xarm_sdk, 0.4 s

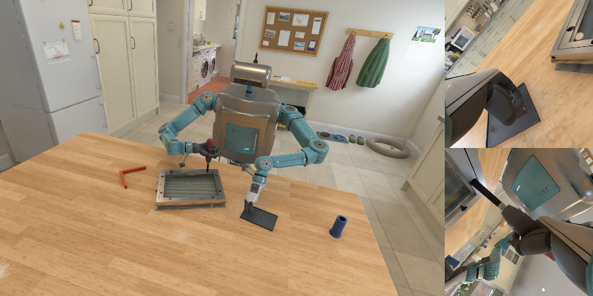R 471 -54 936, 25 97 -1, -97 25 4, 0, tips 36 63 103, 20 35 71, 6 34 69. L 625 138 773, 0 0 -100, -100 8 0, 0, tips 18 -39 106, 19 -52 108, 7 -44 70. Base. Camera 1406 153 1501, -86 -18 -48, -26 96 10
right.set_servo_cartesian([471.1, -54.0, 935.8, 107.5, 87.4, -177.0])
right.set_gripper_position(0)
right.move_thumb(35.5, 62.5, 103.2)
right.move_index(19.7, 35.5, 70.6)
right.move_middle(5.7, 34.5, 69.4)
left.set_servo_cartesian([625.4, 137.8, 773.3, -179.9, 0.3, -94.7])
left.set_gripper_position(0)
left.move_thumb(17.6, -38.9, 106.2)
left.move_index(19.1, -52.0, 107.9)
left.move_middle(6.7, -43.9, 69.8)
base.move(0.0, 0.0, 0.0)

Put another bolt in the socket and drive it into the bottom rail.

right.set_servo_cartesian([471.2, -53.8, 943.0, 97.1, 87.4, -187.5])
right.move_thumb(34.2, 65.5, 102.3)
right.move_index(22.3, 46.4, 55.5)
right.move_middle(5.9, 44.6, 58.6)
left.set_servo_cartesian([624.1, 136.8, 783.2, -179.9, 0.3, -95.3])
left.move_thumb(17.6, -39.8, 106.0)
left.move_index(19.1, -50.7, 106.9)
left.move_middle(6.7, -44.1, 69.3)
